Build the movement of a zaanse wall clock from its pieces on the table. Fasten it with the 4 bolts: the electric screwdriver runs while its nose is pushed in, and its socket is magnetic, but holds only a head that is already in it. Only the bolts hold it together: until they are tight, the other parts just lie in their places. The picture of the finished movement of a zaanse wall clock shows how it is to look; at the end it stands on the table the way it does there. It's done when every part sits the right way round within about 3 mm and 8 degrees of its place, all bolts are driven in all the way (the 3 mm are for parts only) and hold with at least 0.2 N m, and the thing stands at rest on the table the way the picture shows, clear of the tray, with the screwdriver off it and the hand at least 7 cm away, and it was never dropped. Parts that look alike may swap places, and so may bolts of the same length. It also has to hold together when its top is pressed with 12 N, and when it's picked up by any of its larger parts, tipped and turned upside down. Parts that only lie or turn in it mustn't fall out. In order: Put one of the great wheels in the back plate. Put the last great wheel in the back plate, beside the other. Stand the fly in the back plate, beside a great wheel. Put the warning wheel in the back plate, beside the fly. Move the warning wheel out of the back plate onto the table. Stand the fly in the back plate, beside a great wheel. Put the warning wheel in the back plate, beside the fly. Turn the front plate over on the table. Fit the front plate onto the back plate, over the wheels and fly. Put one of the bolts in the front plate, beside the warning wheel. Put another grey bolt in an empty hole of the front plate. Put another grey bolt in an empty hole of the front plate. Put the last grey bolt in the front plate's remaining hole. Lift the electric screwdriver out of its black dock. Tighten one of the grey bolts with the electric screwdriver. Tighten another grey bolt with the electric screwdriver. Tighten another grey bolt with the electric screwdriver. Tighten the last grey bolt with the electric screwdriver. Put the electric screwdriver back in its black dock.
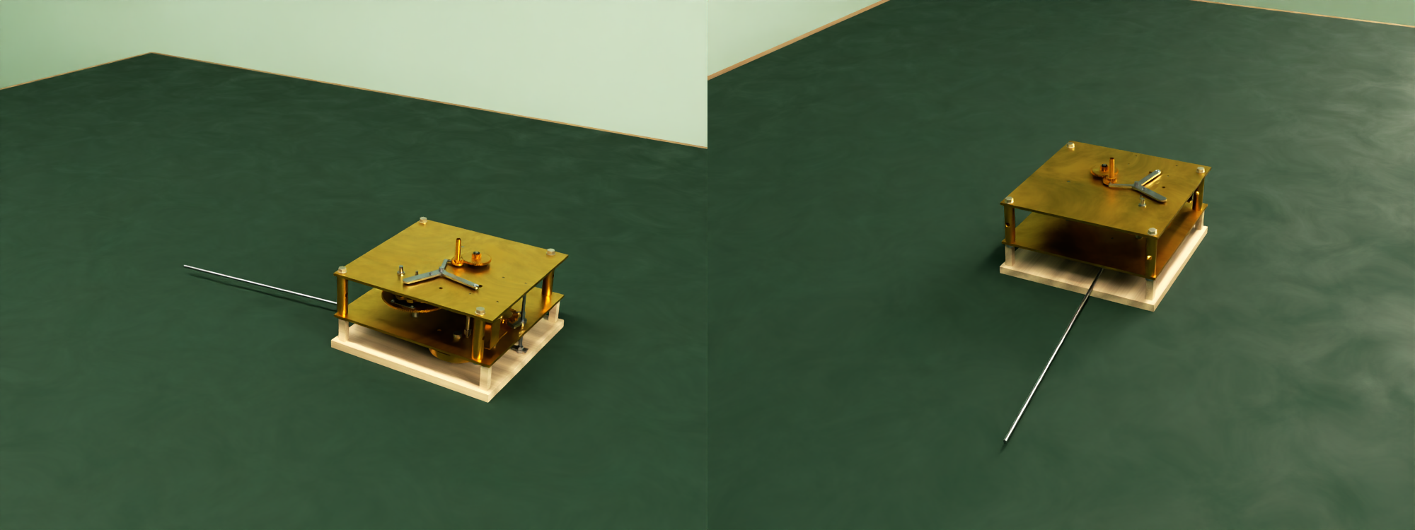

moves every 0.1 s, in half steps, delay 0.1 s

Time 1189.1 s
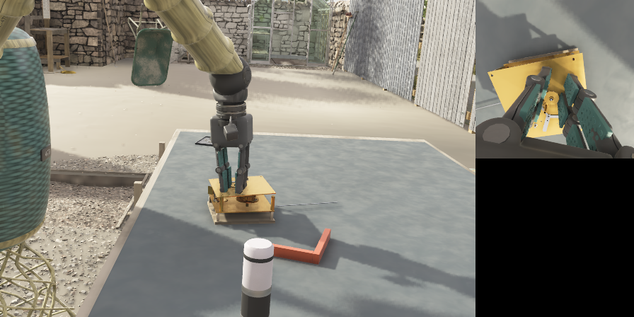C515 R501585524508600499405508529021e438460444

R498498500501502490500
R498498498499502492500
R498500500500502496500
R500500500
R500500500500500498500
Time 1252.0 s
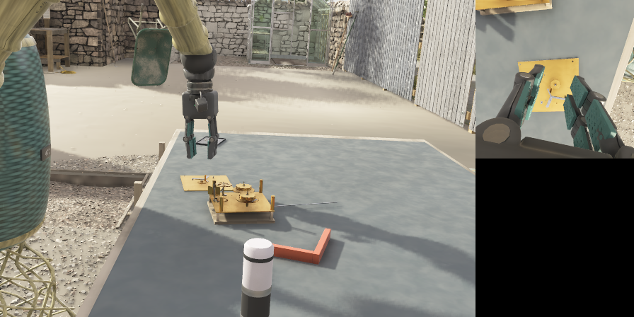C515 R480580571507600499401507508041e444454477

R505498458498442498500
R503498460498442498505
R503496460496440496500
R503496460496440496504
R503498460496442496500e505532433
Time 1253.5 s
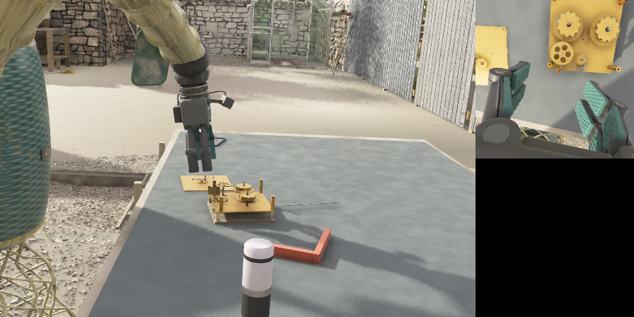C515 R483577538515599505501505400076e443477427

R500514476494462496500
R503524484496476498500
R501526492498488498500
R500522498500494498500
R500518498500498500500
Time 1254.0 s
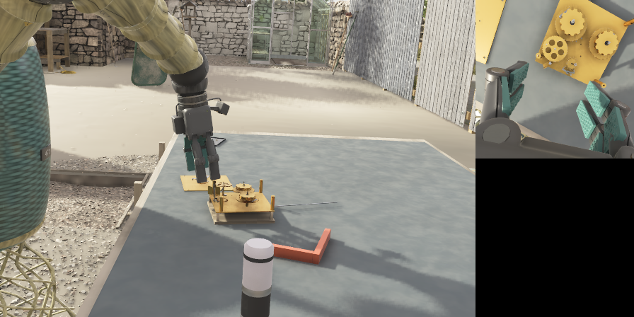C515 R484581532516598506532500405080e443483420

hold
R500502502
hold
hold
R500500500
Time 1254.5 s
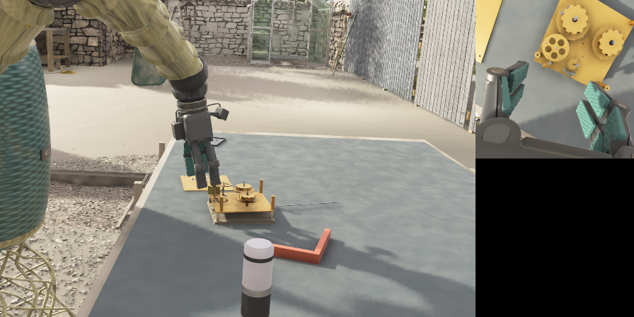C515 R484584531516598506533500406079e443483421

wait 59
R500500500500500500503
R500500504
R503500508500500500492
R507498516498500502500
R512498523498500502489e518502521
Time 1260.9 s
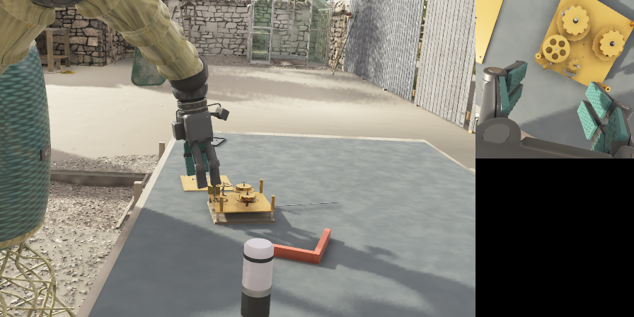C515 R484584532516598506533500406081e444483421

R514498529500500502500
R514498533500500502496
R517496537498500502500
R515500539498500504497
R515502535
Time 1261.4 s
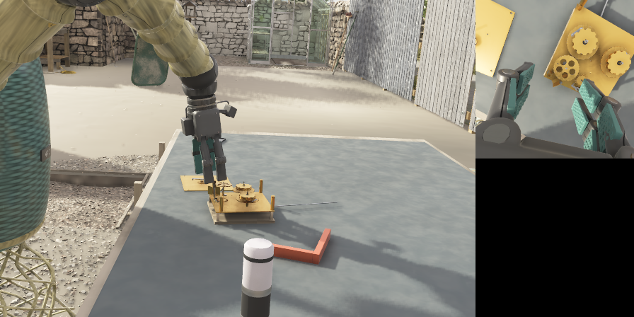C515 R488583540514599505533500406065e450482430

R514502529500500502500
R512502523
R507504518e515506515
R505504510500500500500
R502504502500500500503
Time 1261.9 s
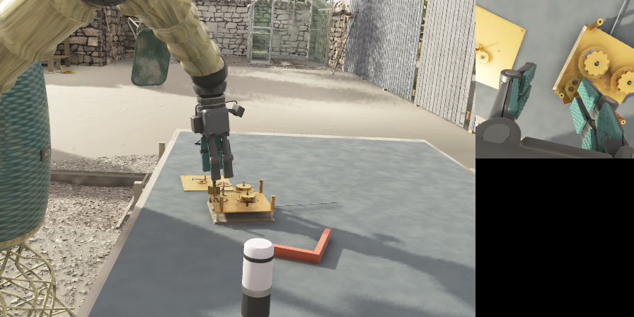C515 R491584548512599504533500406062e455482438

R500504500
R498500500500500500494
hold
hold
hold
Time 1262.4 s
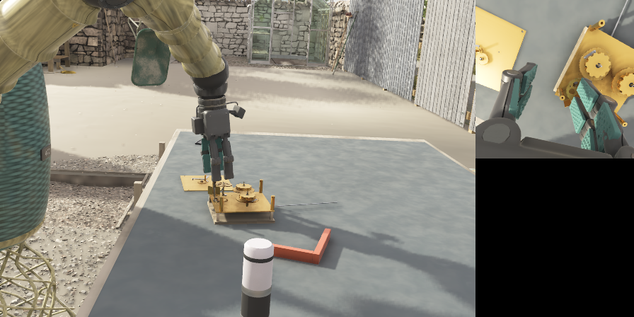C515 R492585548511599504533500406059e455483438

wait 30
R500502502
hold
hold
hold
hold
hold
hold
hold
hold
hold
hold
hold
hold
hold
R500502500
hold
hold
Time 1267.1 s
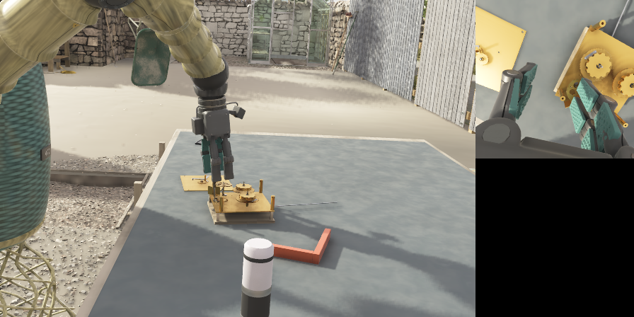C515 R492585548512599504533500406060e456483438

hold
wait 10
R500502500
hold
hold
hold
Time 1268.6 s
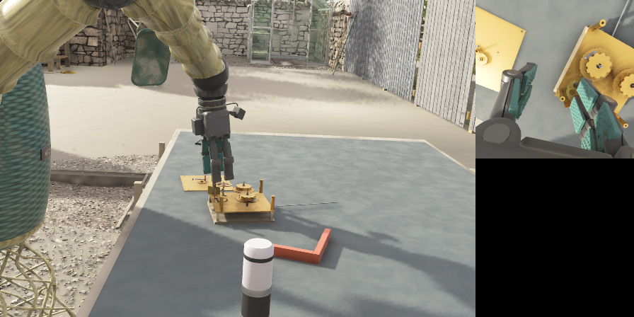C515 R492585548511599504533500406060e456483438

hold
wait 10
R498502500500504500500
hold
hold
hold
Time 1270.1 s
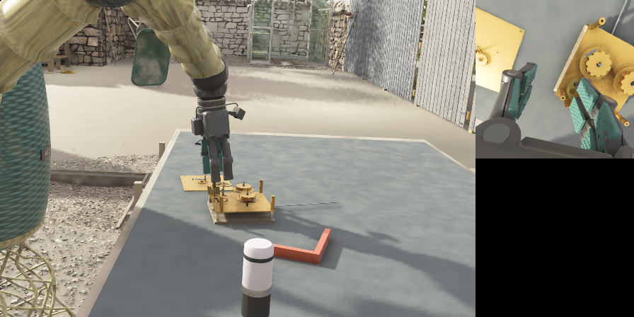C515 R491585548512599503531499405060e456483439

hold
hold
hold
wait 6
R500500500502502500500
R502500500504502500500
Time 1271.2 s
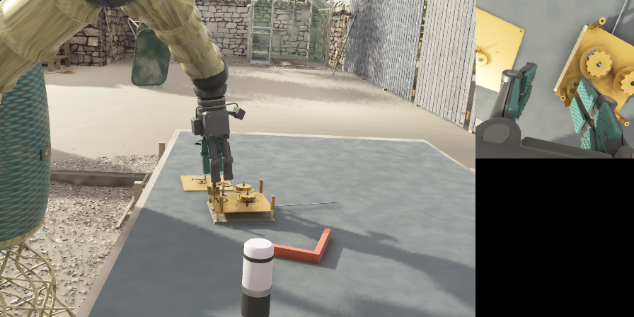C515 R491585548512599503531499405060e456482439

R502500500504502500500
hold
hold
hold
hold
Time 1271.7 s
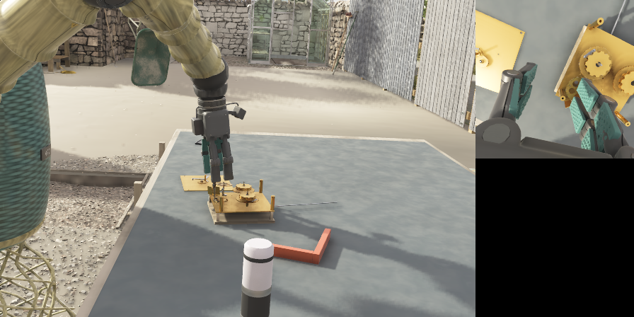C515 R492585548512599505530501405060e455483438

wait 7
R500500500
R500496500
R500494500
hold
hold
hold
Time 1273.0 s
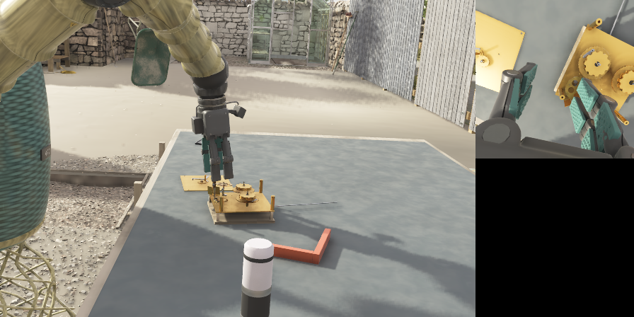C515 R492584548512599505530501405060e455483437

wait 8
R500498500500500500504
R498496496
R495496490500500500506
R489496483500500498500
R484496471500498496507
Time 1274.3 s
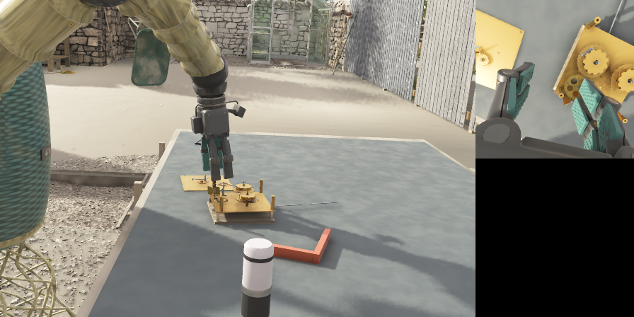C515 R491584547512599505530501405066e454482436

R479498459500498496500e473506454
R478500451500498496504
R479502453500496496500
R481500463
R486500475
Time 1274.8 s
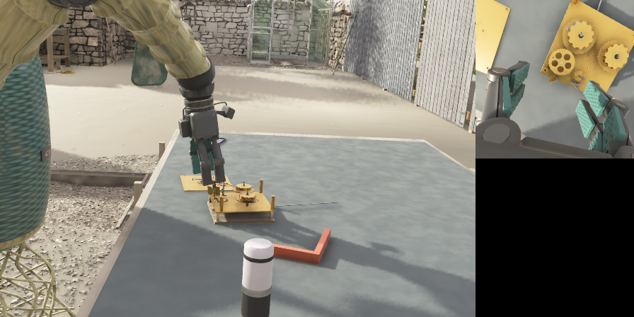C515 R485584535516599506533500405078e445483423

R493502482
R497502492500500498500
R498500500500500498505
hold
R500500502500500502497
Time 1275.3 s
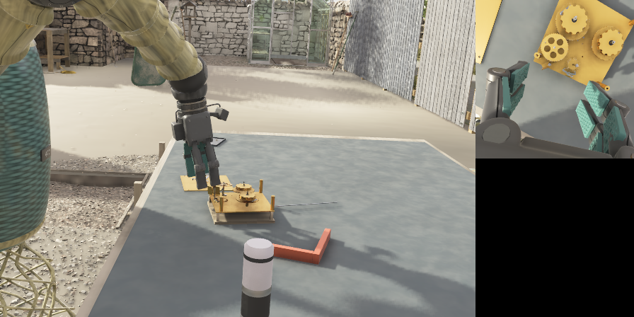C515 R484584532517598506533500405083e443483421

R500500500
hold
hold
hold
hold
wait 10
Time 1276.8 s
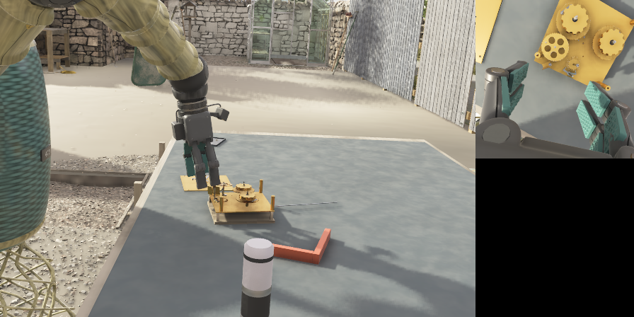C515 R484584532516599506533500405080e443483421

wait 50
R502498502500500498497
R506498504498500498507
R511500507496500498490
R523500514496500498493e520498523
R532498520494502498483
R540496525492502497500
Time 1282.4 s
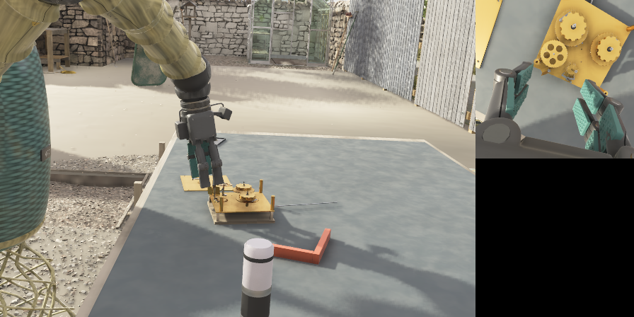C515 R487584533517598504533498405069e445483424

R544496529492502495482
R542500527494504494500e526492548
R536504521494504494496
R523508514
R513510511498500498500
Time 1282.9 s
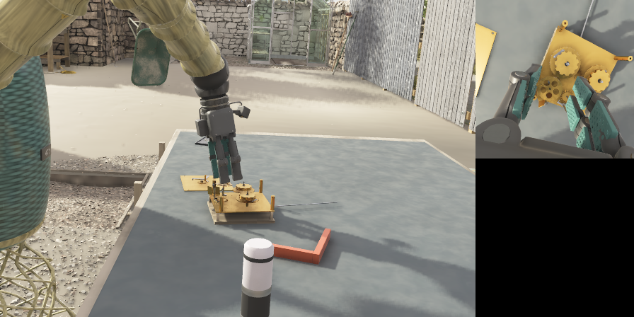C515 R498584540521598496530490405046e452479437

R504512506
R502510502
R500506500
R500504500
hold
